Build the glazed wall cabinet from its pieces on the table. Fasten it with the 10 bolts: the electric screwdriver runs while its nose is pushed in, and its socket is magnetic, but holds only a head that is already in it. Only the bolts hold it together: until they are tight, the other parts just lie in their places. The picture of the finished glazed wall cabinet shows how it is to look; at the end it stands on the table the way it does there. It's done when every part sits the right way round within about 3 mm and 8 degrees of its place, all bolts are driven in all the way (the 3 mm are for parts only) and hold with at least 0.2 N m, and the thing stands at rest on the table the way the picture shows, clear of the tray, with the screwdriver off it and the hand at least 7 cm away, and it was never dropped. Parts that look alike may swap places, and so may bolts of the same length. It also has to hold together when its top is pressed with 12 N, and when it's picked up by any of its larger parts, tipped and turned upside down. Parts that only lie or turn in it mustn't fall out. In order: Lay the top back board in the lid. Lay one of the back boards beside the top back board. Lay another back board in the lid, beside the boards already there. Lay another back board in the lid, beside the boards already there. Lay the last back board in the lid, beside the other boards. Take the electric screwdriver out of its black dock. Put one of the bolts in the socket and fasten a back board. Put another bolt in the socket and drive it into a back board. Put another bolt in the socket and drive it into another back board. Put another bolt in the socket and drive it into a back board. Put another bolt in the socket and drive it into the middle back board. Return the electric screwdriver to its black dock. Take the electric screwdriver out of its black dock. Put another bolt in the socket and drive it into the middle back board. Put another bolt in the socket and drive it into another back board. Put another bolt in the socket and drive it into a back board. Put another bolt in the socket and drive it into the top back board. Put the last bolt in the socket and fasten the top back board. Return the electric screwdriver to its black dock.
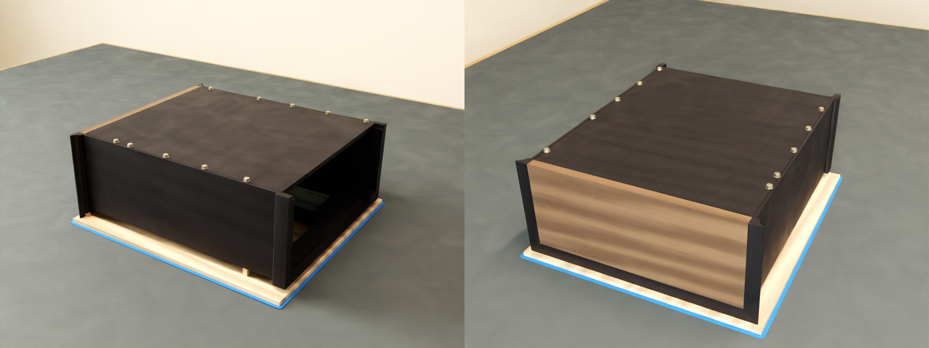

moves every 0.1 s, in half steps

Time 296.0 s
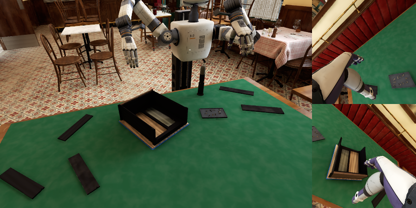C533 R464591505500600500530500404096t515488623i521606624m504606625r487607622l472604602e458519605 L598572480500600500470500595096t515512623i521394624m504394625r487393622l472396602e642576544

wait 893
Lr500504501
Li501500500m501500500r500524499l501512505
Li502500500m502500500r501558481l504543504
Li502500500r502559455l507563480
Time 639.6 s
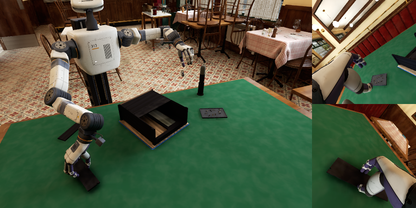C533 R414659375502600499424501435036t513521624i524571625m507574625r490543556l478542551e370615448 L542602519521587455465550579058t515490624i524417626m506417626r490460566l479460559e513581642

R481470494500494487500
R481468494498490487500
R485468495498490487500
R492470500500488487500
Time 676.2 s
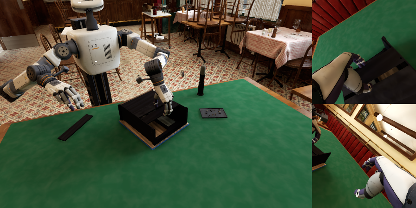C533 R410603411541587471570450449070t515505624i524589625m506589625r490540566l479539559e304609463 L500636447486598515435479573058t515490624i524417625m506417626r490460566l479461560e504596539

L491500508
L491500508
L491500510
L489500509
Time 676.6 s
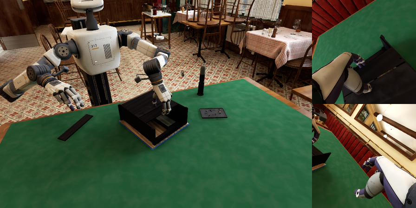C533 R410603411541587471570450449070t515505624i524589625m506589625r490540566l479539559e304609463 L498636448486598515435479573058t515490624i524417625m506417626r490460566l479461560e505597540

L491500508
L491500508
L492500506
L500500500500500500500
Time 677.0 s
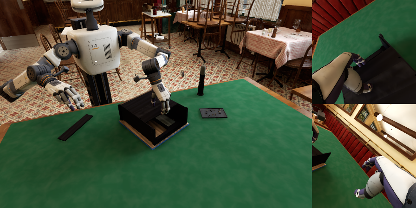C533 R411603411541587471570450449070t515505624i524589625m506589625r490540566l479539559e304609463 L497636450486598515435480573061t515490624i524414625m506414626r490460566l479461560e506597541

L501500498i500504500m500504499
Li500504500m500505499
Li500504500
Li500504500
Li500504500m500504500
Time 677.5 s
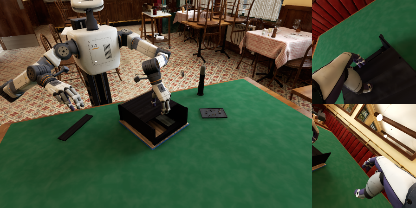C533 R411603411541587471570450449070t515505624i524589625m506589625r490540566l479539559e304609463 L498636449486598515435480573058t515490624i524416626m506416625r490460566l479461560e505597541

hold
Li500504500
Lm500504499
hold
Li499504499m500504499
Lm500504500
Li499505500
Lm500504500
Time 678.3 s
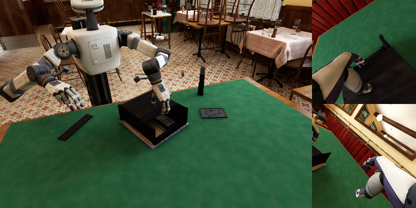C533 R411603411541587471570450449070t515505624i524589625m506589625r490540566l479539559e304609463 L498636449486598515435480573058t515490624i523417625m506417625r490460566l479461560e505597541

hold
hold
hold
Lm500505499
Li500504500
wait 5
Li500505500
hold
hold
Lm500504500
hold
Li500504499
hold
hold
hold
hold
Li499504500
Lm500504499
hold
hold
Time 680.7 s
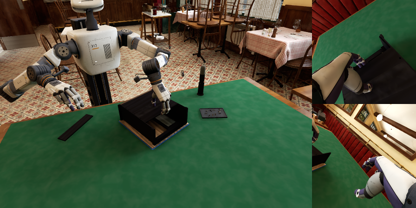C533 R411603411541587471570450449070t515505624i524589625m506589625r490540566l479539559e304609463 L498636449486598515435480573058t515490624i524417626m506417625r490460566l479461560e505597541

Li500504501
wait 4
Li500505500
hold
Li499505499
hold
hold
Lm500503500
Li500503500
hold
hold
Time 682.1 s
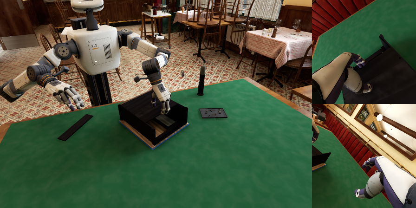C533 R411603411541587471570450449070t515505624i524589625m506589625r490540566l479539559e304609463 L498636449486598515435480573057t515490624i523418625m506417625r490460566l479461560e505597541

Lm500502500
Li500503500
hold
hold
Li500503500
hold
Li500502500
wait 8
L500496500
L504480493
L512462493501502498500
L523446513495504494500i501500500m500501500
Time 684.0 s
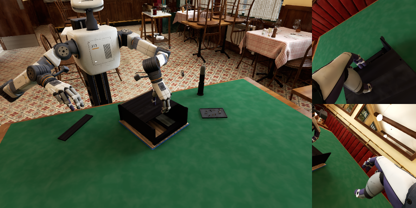C533 R410603411541587471570450449070t515505624i524589625m506589625r490540566l479539559e304609463 L499632448486598515435480573056t515490624i524419625m506419625r490460566l479461560e505595540

L533444542490506491500i500498500m500498500
L544452568483508487500
L552462585481510486500
L555470594479510485500e562506619
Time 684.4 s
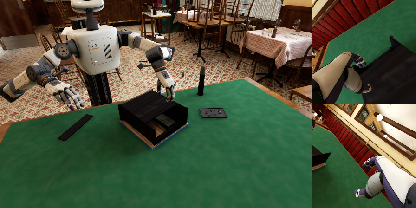C533 R410603411541586471570450449070t515505624i524589625m506589625r490540566l479539559e304609463 L506623457494600507437490577057t515490624i524418625m506418625r490460566l479461560e515595554

L553468594479512485500
L552468595480512483500
L554466596479512485500
L556468599477510485500
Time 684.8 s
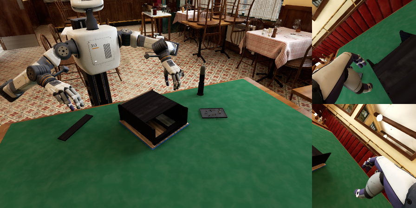C533 R410603411541586471570450449070t515505624i524589625m506589625r490540566l479539559e304609463 L518616478506599491444511582057t515490624i524417625m506417625r490460566l479461560e524595580

L554470598477512487500
L553472594479512487500e502482645
L554472592479512487500
L553472594477510487500
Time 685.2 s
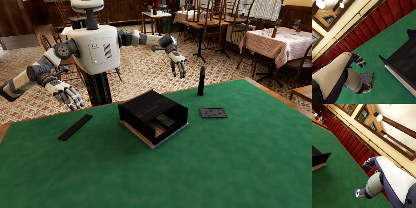C533 R410603411541586471570450449070t515505624i524589625m506589625r490540566l479539559e304609463 L529610497515596474453530583057t515490624i524417625m506417625r490460566l479461560e525592609

L550474595476510489500
L548474590478510489500
L543476578482510490500
L533480556485508493500
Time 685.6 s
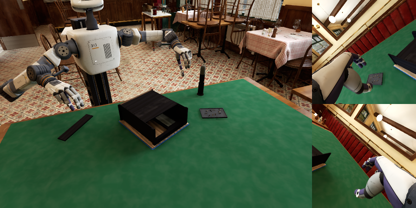C533 R410603411541586471570450449070t515505624i524589625m506589625r490540566l479539559e304609463 L538605512520590461461544581057t515490624i524417625m506417625r490460566l479461560e517584635

L524488537490504497500
L513496519494502498500
L505500506498500499500
hold
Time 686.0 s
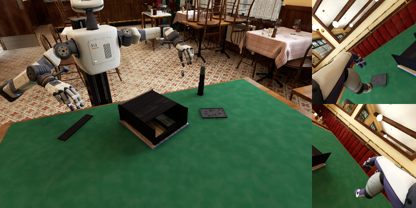C533 R410603411541586471570450449070t515505624i524589625m506589625r490540566l479539559e304609463 L542602519521587455465550579057t515490624i524417625m506417625r490460566l479461560e513580642

hold
L500500500
hold
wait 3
B500500495
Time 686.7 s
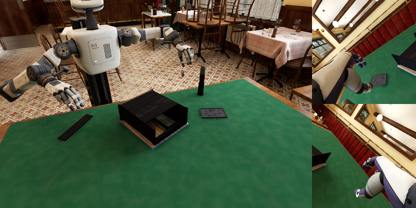C533 R410603411541587471570450449070t515505624i524589625m506589625r490540566l479539559e304609463 L542602519521587455465550579057t515490624i524417625m506417625r490460566l479461560e513580642

B500500483
B500500466
B500500451
B500500440
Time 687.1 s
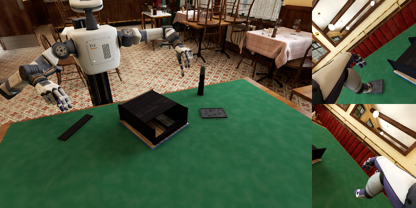C533 R396603410538586467565450443070t515505624i524589625m506589625r490540566l479539559e294609472 L537602505517587453472550582057t515490624i524417625m506417625r490460566l479461560e519580630

B500500433
B500500432
B500500436
B500500444
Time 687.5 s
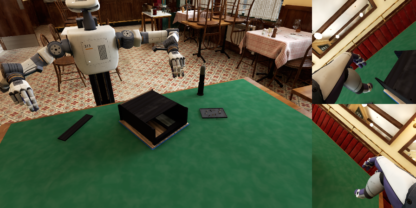C533 R363603411531586460552450431070t515505624i524589625m506589625r490540566l479539559e276609492 L520602476507587451489550586057t515490624i524417625m506417625r490460566l479461560e528580603

B500500455
B500500471
hold
B500506499
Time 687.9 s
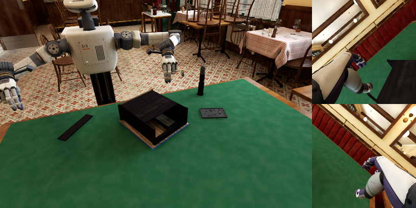C533 R347603414527586458546450427070t515505624i524589625m506589625r490540566l479539559e269609503 L510602464503587450497550587057t515490624i524417625m506417625r490460566l479461560e530580589

B500515501
B500527500
B500538500
B500547499
